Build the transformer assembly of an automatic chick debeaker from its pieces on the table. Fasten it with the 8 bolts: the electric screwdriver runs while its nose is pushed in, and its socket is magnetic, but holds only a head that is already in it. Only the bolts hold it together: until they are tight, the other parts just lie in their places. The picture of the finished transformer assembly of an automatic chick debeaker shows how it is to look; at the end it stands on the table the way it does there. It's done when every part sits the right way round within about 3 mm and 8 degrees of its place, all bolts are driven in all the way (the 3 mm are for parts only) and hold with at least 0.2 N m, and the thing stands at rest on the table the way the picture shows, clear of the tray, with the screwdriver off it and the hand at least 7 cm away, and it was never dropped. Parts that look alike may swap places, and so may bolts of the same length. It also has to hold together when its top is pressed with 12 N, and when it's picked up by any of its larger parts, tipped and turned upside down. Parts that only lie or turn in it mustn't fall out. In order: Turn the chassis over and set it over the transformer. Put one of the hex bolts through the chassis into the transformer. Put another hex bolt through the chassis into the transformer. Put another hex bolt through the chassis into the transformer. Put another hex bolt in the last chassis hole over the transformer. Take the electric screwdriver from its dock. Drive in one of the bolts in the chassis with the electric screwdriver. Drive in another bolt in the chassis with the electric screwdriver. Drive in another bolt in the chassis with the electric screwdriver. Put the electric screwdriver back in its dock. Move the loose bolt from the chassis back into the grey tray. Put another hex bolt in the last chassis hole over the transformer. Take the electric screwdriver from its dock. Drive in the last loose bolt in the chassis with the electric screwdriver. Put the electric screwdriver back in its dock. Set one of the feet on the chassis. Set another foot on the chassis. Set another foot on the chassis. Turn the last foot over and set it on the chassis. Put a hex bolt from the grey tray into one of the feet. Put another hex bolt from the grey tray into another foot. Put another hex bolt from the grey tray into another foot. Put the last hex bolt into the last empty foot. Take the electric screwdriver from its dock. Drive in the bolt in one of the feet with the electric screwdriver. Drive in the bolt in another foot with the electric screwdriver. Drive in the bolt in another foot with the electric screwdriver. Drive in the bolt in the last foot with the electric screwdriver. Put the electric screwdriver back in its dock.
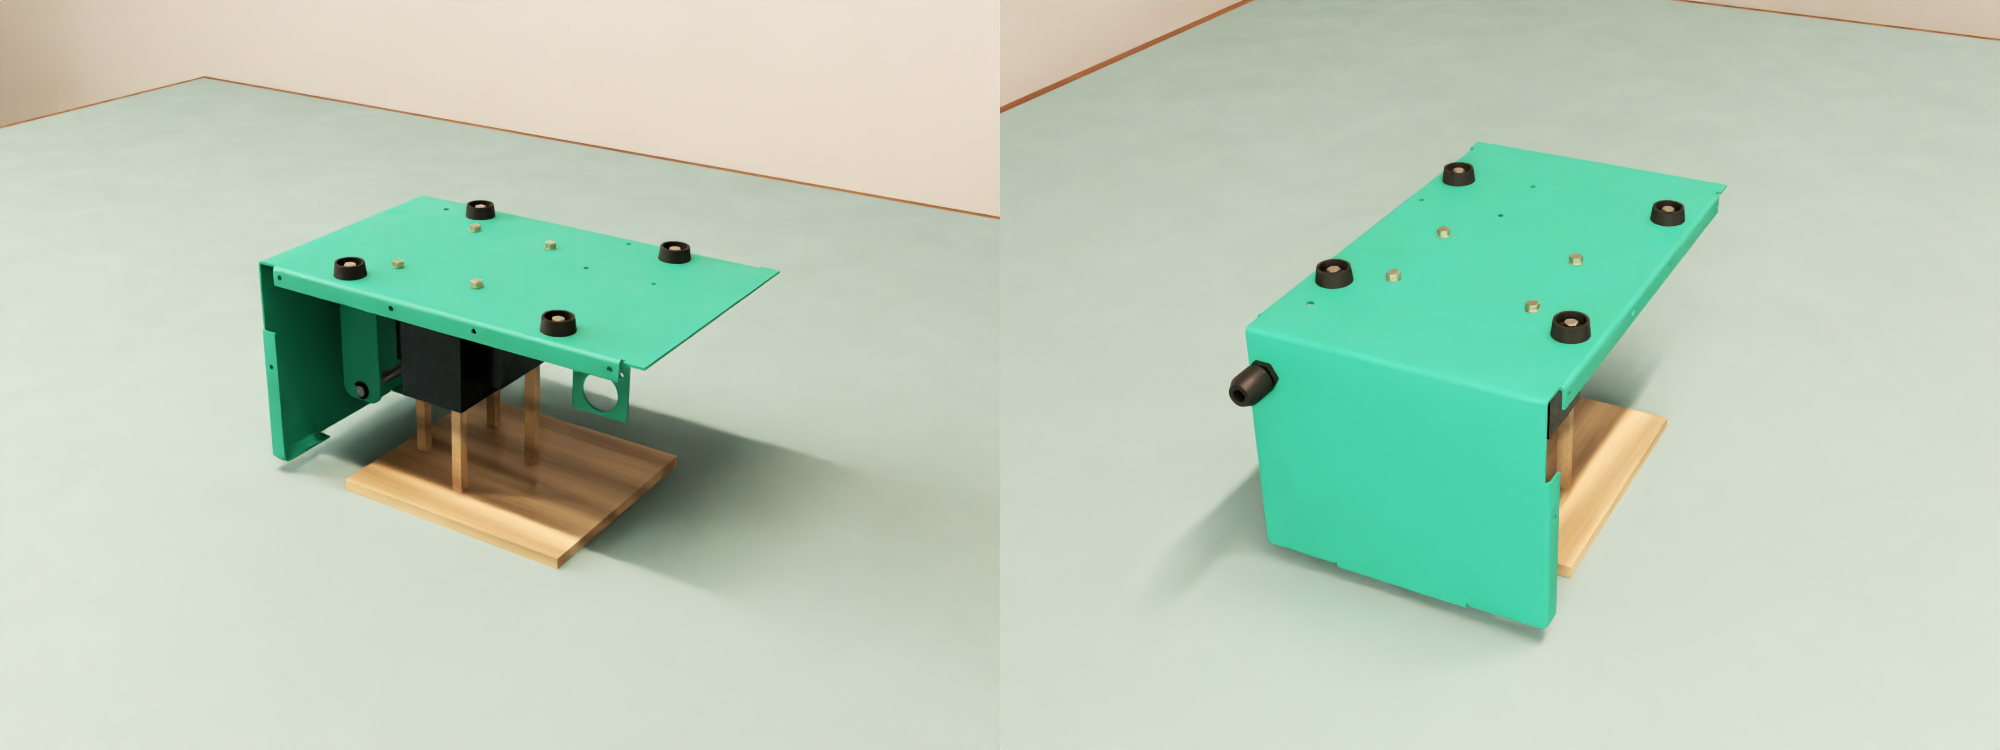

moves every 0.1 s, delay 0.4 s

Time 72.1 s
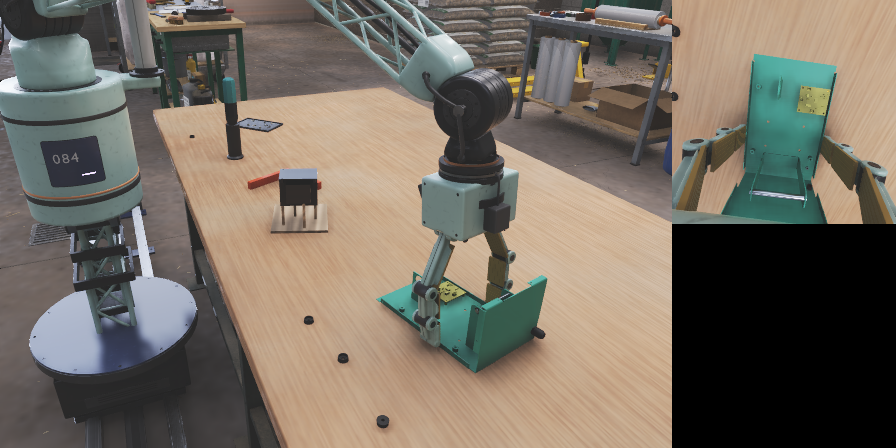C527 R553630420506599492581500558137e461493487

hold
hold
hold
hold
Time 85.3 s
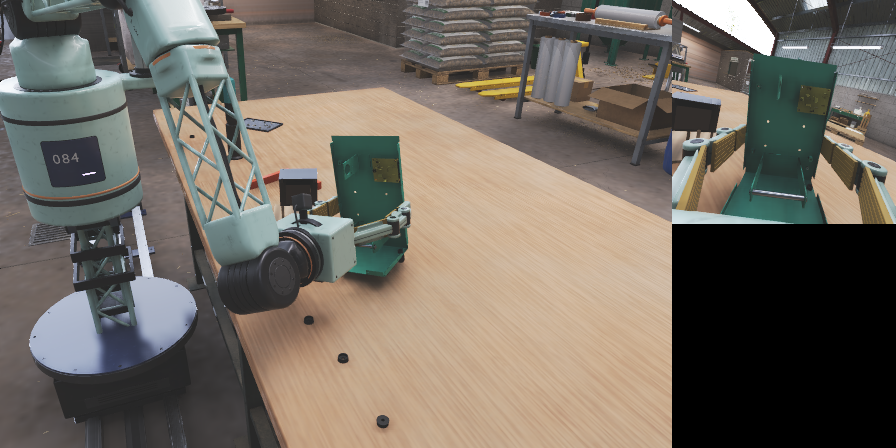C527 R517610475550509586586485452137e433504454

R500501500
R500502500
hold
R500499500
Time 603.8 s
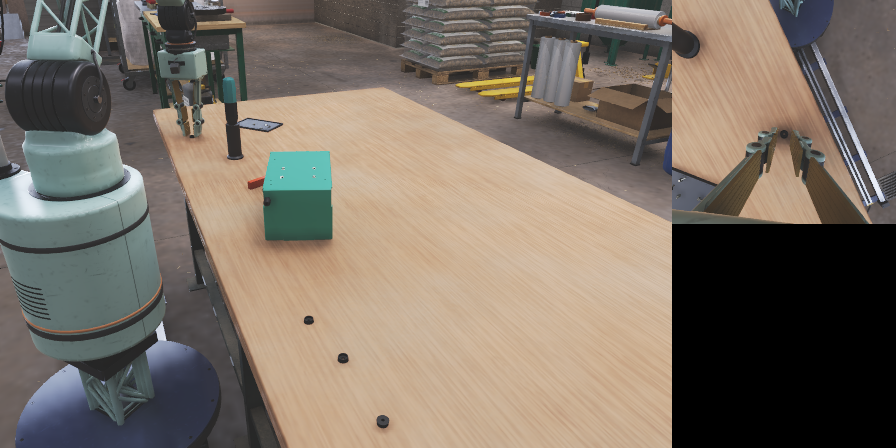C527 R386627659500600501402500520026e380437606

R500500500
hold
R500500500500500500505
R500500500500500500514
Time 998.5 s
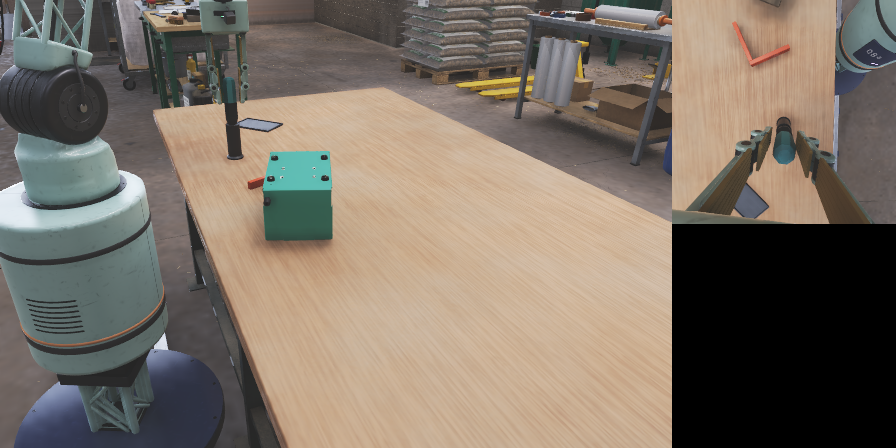C527 R429589612499600499403499476048e395412547

hold
hold
hold
hold
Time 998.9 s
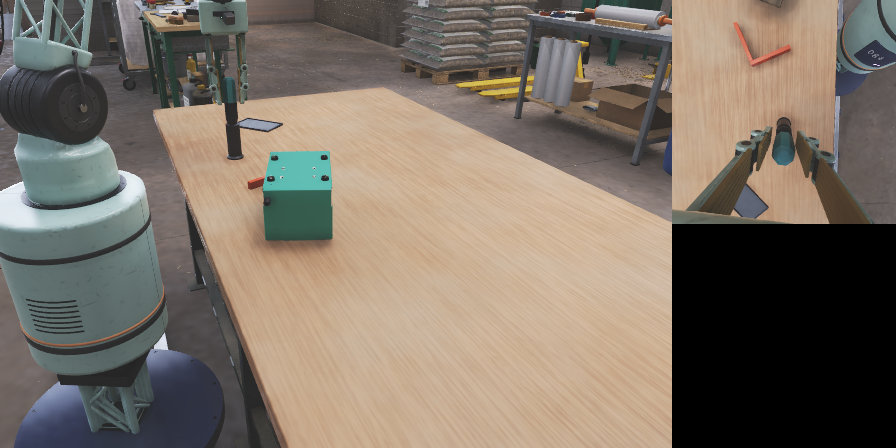C527 R428589612500600499403500475048e395412547

hold
hold
hold
hold
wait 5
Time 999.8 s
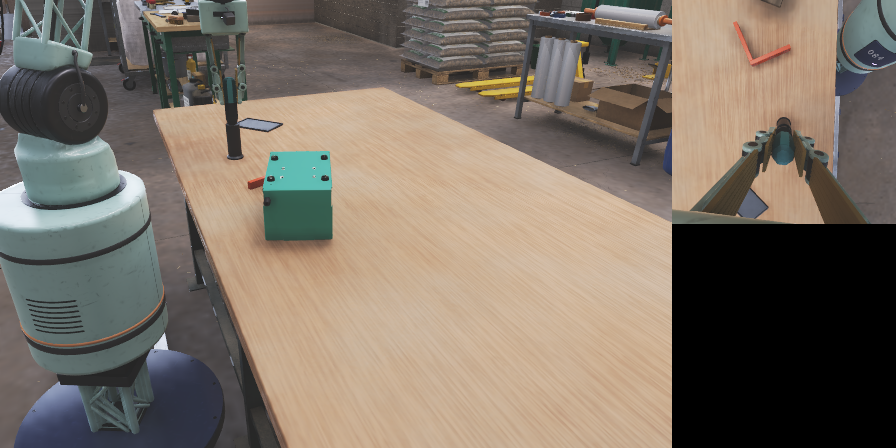C527 R428589612500600499403500475033e395412547

hold
R500498500
R500492500
R500485500
R500478500
R501476501
R500476500
R500477500
R500477499
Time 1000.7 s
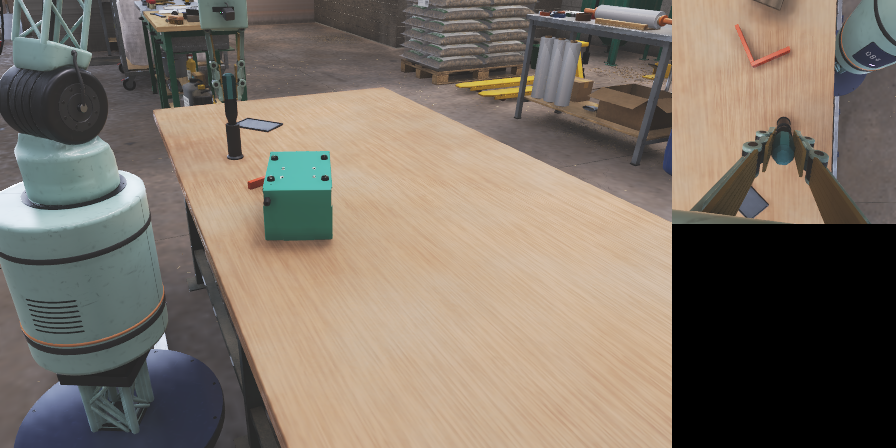C527 R428584612500600499403500475033e393410543

R500476499
R500475500
R500476500
R500477501
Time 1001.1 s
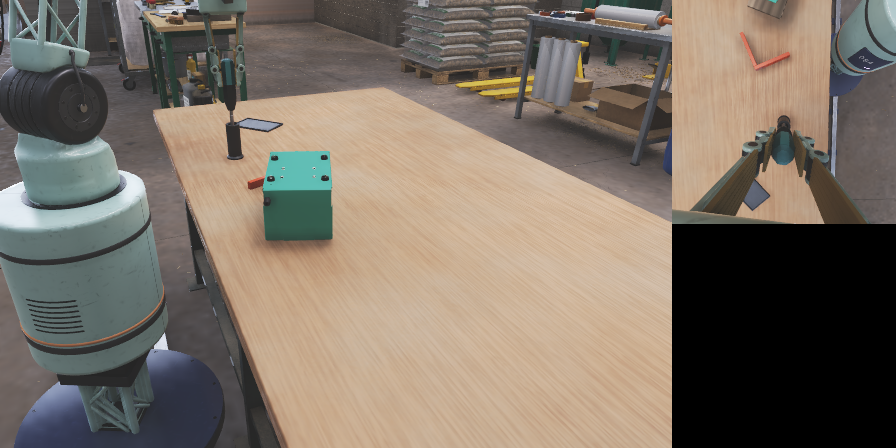C527 R428574612500600499403500475033e389408537

R500476500
R501476498
R503476494
R504478490
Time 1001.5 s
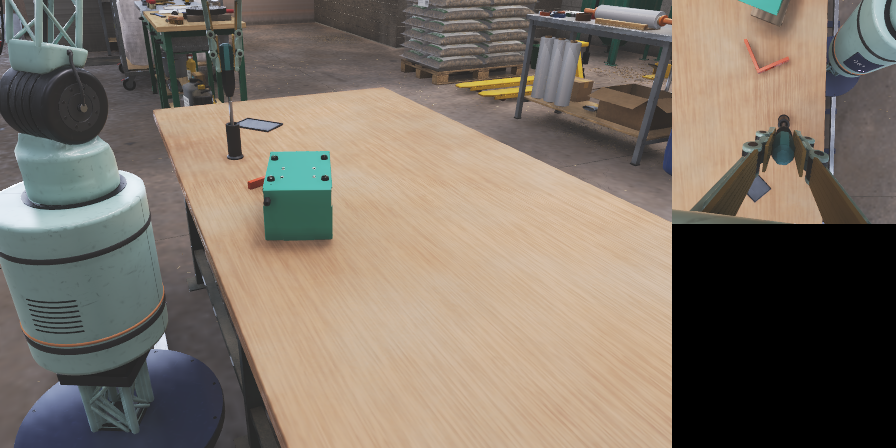C527 R428564612500600499403500475033e386406530

R505480485
R507481479
R510482472
R513485463
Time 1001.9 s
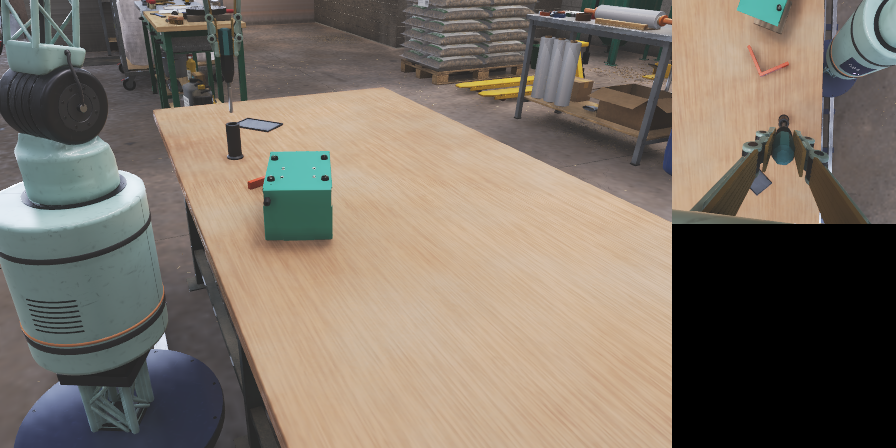C527 R429555609500600500403500475033e383404524

R515487456
R517488451
R519490448
R520494447
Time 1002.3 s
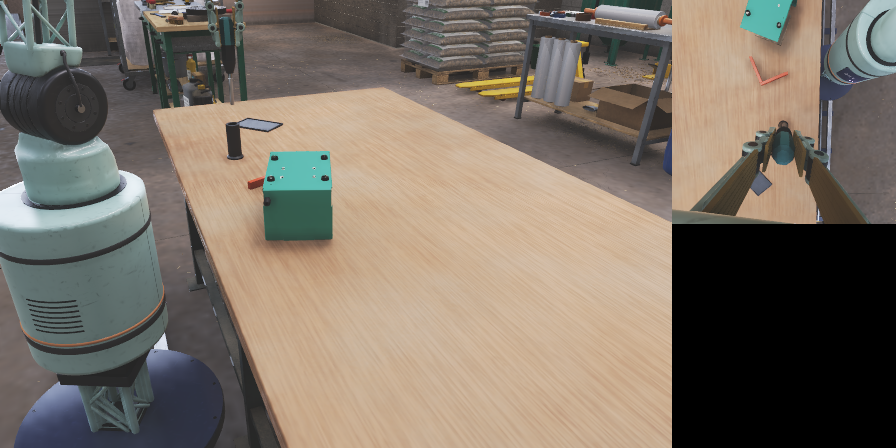C527 R433549600499600500403499475033e380403516

R519497447
R518498448
R517498448
R518498448
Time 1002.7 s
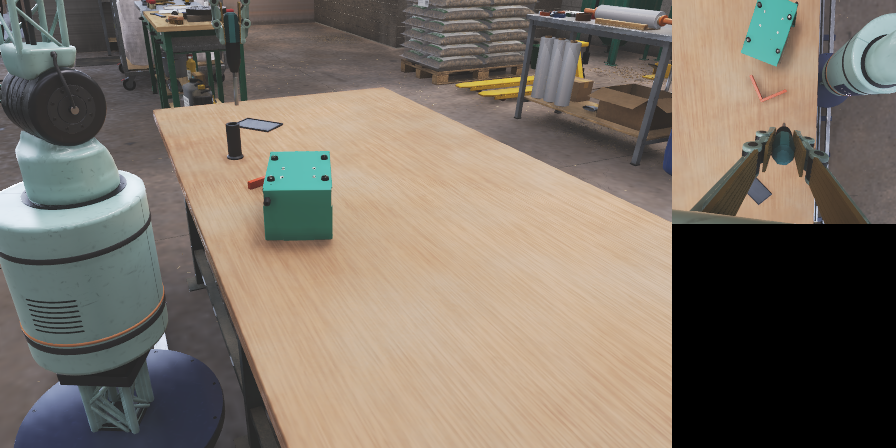C527 R440544580498600502403499475033e374401503

R518498448
R517500449
R516502450
R517503451
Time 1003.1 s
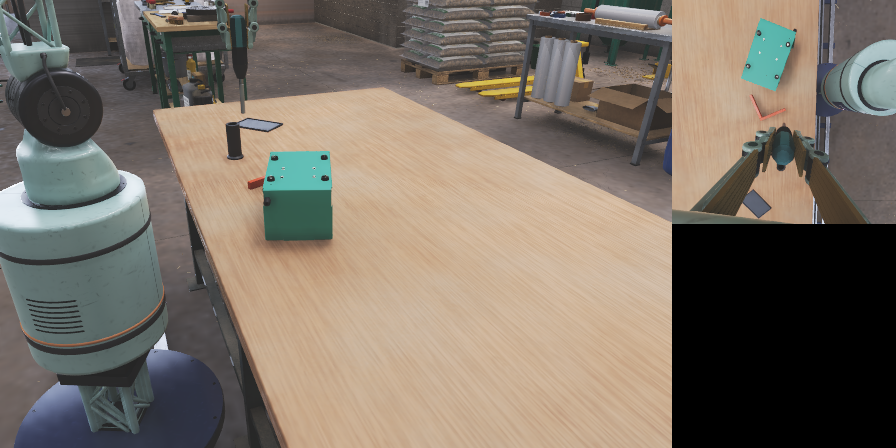C527 R447544559499600502403499475033e367401495

R517502451
R517502452
R517503452
R517506452
